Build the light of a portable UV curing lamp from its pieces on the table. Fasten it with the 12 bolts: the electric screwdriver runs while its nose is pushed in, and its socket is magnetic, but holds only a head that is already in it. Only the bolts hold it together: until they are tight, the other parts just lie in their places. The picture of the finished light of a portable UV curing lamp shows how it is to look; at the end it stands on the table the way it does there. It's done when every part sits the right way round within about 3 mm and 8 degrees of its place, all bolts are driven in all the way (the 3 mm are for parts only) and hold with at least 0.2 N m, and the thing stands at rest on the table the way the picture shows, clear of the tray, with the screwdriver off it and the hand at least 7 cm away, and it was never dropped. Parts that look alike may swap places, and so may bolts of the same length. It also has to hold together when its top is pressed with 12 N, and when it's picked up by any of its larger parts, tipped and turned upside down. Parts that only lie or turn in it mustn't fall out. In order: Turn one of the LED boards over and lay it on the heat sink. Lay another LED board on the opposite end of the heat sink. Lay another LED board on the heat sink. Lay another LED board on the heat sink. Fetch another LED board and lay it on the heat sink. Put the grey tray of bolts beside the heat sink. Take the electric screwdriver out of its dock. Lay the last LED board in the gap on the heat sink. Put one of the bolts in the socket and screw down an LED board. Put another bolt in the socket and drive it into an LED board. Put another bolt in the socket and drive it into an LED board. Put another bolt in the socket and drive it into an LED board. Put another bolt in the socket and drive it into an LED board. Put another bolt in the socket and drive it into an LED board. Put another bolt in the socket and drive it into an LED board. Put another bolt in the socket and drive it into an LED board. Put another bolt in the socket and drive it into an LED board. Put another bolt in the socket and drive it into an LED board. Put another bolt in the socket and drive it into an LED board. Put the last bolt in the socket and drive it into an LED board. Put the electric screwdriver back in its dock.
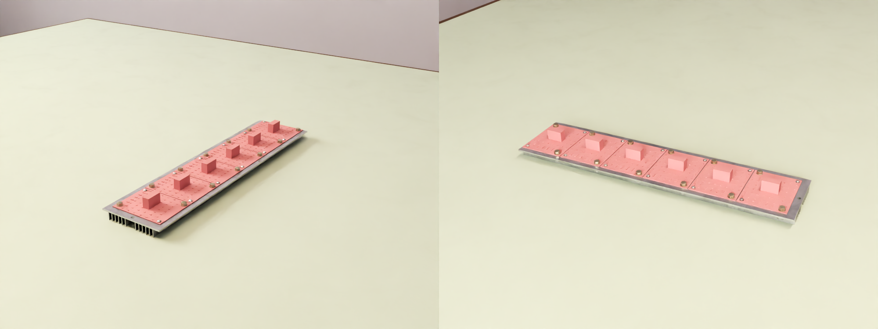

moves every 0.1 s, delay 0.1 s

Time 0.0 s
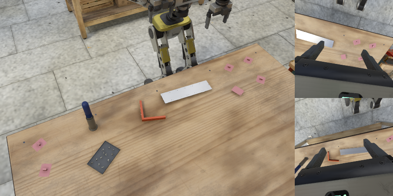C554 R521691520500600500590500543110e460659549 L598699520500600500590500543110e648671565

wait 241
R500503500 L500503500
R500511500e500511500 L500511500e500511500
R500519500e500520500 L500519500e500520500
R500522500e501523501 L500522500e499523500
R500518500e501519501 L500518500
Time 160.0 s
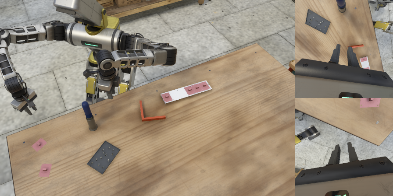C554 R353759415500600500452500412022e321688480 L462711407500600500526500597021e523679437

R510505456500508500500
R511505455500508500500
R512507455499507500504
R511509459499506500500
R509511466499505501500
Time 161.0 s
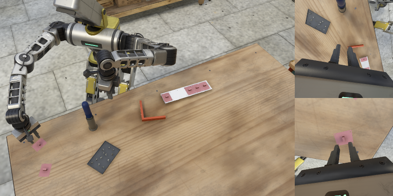C554 R362768381500600501437501423028e353704452 L462711407500600500526500597021e523679437

R499501500500500501494
hold
hold
hold
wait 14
R501503499
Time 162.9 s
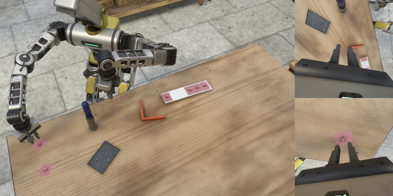C554 R362769381500600500437500423023e353704452 L462711407500600500526500597021e523679437

R501507499
R502513499
R502517499
R502517500
R501516500
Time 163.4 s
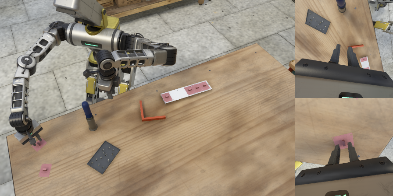C554 R362774381500600500436500423023e355707452 L462711407500600500526500597021e523679437

R500512500500499500500
R500508499
hold
hold
hold
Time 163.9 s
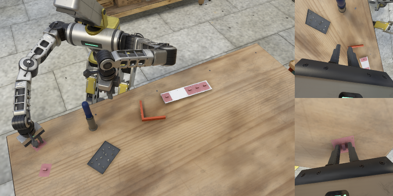C554 R363779381500600500437500422023e356711451 L462711407500600500526500597021e523679437

R500500500500500500476
R500500500
hold
hold
hold
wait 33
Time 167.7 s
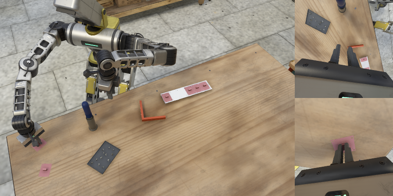C554 R363779381500600500437500422006e356711451 L462711407500600500526500597021e523679437

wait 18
R500499500 L500501499500499500505
R500497500 L499504496500497500500
R500493500 L497508492500493500510
R500487501 L495515484500487500500
R499483504 L493521477500481500515
R497480513e478476510 L492527471500476500500
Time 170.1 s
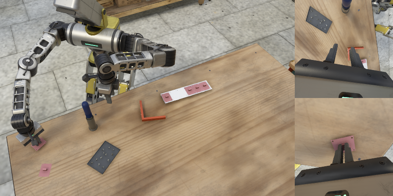C554 R363776381500600500437500422006e355709451 L461715403500600500515500599037e522680436

R494480523 L490531468500473500515
R490482533 L490533467500472500500
R488486541 L490533465499471500515
R487488545 L490533464499471500500
R487489547 L489532465499471500515
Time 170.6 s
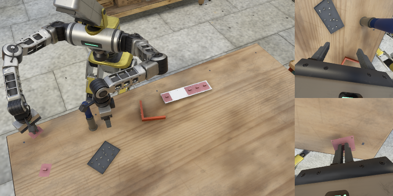C554 R359766395499600500437499422006e338695462 L456731386500600501466499594082e513685429

R487490548e467483537 L489532465499471500500
R487490549 L489532466499472500510
R487490549 L491530470499476500500
R486490549 L492528475499480500503
R485489550 L494524483499485501500
